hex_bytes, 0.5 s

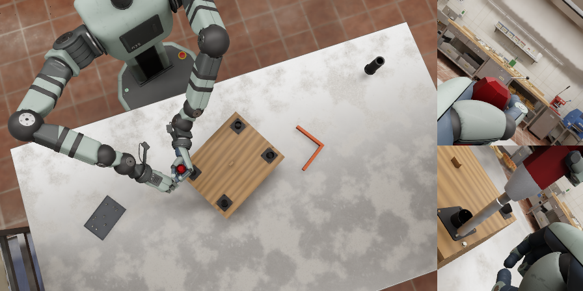R -171 1251 58, 21 97 -11, 85 -24 -47, 0, tips 15 31 91, 15 48 92, 6 36 62, -8 34 55. L -151 1116 56, -60 -8 -80, -80 6 60, 0, tips 31 -55 86, 16 -29 61, 5 -28 60, -7 -25 56. Base. Camera 1418, 0 99 15, 100 0 0

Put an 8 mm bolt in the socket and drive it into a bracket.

800800800800800800FFF8008008008008008008008008008008008007DC8127F9800800800FFF800800800800800800800800800800800800800800800
